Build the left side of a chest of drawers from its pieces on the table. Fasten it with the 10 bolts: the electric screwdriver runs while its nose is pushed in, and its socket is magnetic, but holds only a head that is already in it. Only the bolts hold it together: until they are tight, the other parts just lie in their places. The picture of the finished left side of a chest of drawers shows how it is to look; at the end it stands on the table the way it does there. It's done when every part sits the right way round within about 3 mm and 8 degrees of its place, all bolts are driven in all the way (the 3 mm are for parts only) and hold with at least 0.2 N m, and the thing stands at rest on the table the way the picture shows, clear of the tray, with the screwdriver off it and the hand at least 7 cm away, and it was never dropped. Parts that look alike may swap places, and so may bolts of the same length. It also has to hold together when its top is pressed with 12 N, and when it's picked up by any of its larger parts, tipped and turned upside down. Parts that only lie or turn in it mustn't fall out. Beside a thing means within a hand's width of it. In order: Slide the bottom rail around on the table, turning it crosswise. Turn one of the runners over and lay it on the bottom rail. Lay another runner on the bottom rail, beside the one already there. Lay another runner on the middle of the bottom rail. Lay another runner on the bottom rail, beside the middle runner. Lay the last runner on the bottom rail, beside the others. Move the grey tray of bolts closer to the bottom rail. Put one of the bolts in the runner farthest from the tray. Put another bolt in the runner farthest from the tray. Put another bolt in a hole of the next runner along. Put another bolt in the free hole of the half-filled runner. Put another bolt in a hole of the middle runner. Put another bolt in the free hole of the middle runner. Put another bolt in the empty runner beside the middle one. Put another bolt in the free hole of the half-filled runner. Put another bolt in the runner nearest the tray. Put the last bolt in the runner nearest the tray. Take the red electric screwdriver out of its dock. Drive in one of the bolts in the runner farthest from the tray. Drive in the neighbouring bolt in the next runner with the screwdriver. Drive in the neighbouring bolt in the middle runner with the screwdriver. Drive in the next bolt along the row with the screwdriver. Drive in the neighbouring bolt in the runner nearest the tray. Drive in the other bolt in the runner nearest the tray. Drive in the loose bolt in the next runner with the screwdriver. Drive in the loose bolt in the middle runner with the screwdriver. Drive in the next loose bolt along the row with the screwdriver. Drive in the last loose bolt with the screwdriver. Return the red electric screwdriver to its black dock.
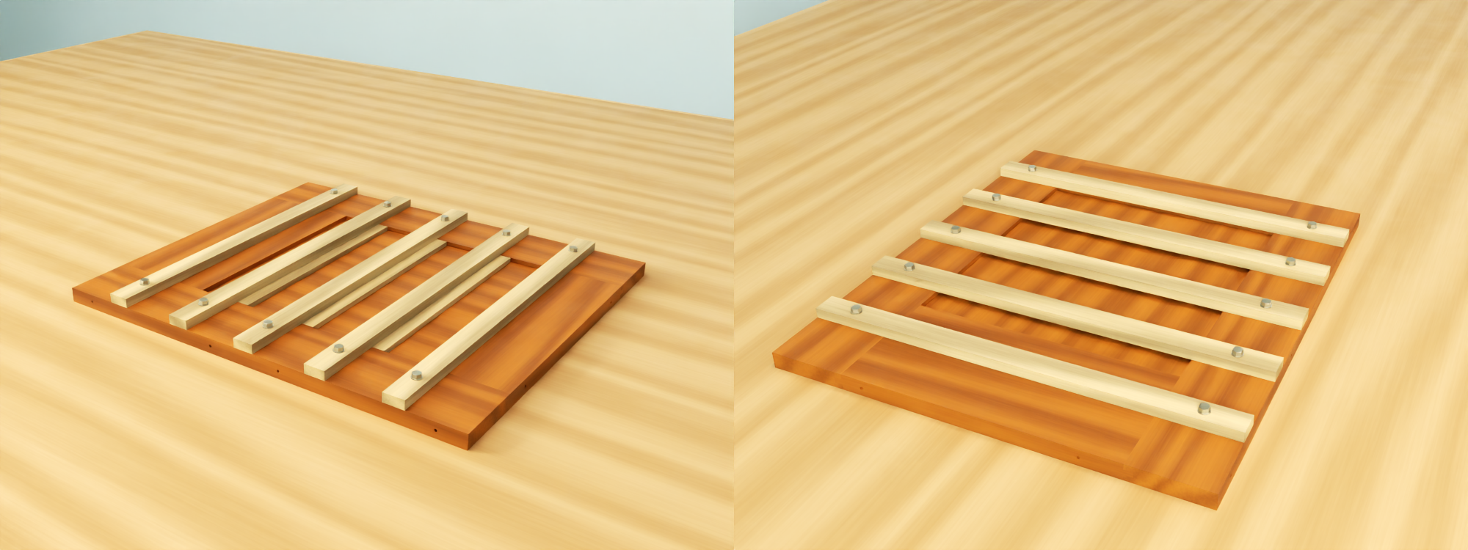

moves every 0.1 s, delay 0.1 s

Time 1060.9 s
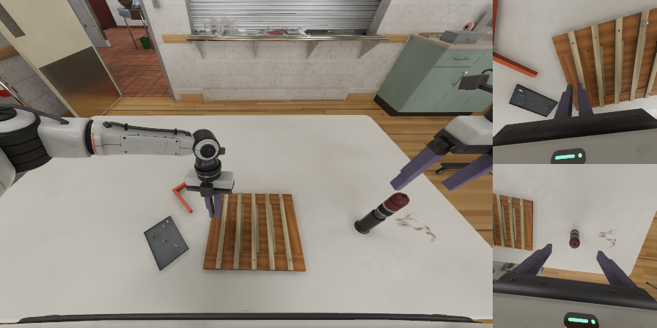C547 R601584307499600502600501499114e633541243 L468635311502597474600497497012e404544298 E500548

L476502489488476499500
L475502489488476498500
L476503489489477496500e471505480
Re500500500 L477503490490478495500
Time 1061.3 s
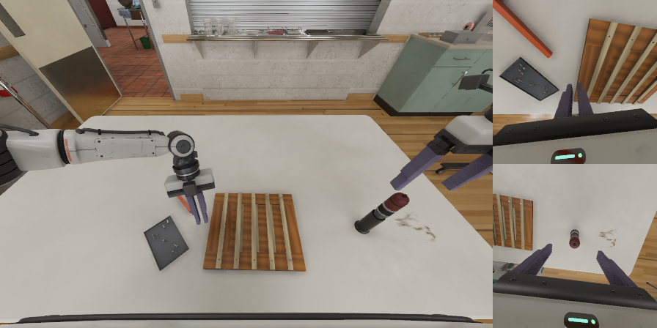C547 R601584307499600502600501499114e633540243 L457636306516590460594498533012e391547290 E500548

L477504491490478495500
L476504490490477494500
L476504491491477493500
L476505491492478493500
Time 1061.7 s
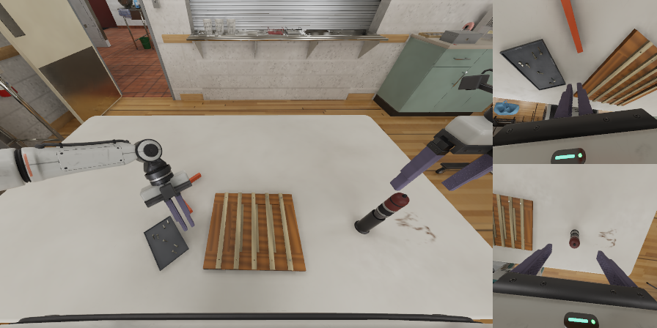C547 R601584307499600502600501499114e633541243 L447637302539582457577498564012e378551277 E500548

L476505491492478492500e477503469
L476505491493477491500
L475505491494478491500
L477504491495480491500
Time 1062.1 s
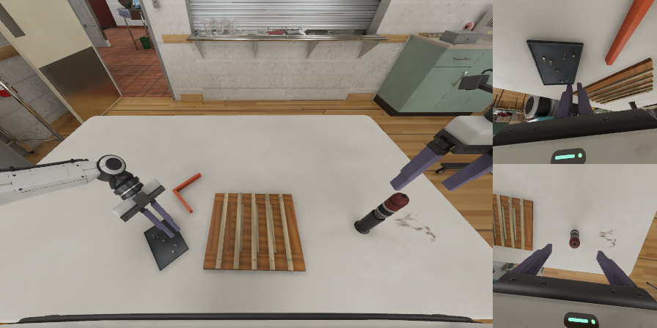C547 R601584307499600502600501499114e633541243 L438640299559572464554498584012e371552267 E500548

L482503493496483492500
L487503495497488495500
L492502497499493497500
hold
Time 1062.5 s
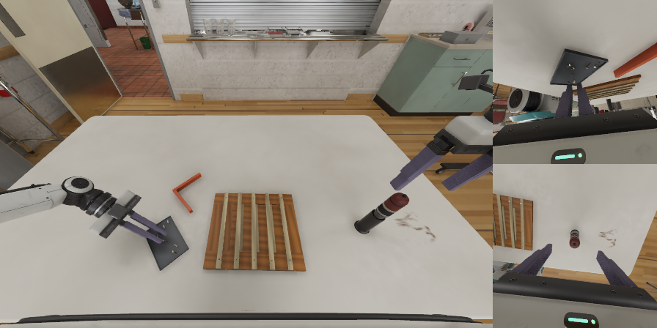C547 R601584307499600502600501499114e633541243 L429641295574563477531499595012e365553255 E500548

hold
hold
hold
hold
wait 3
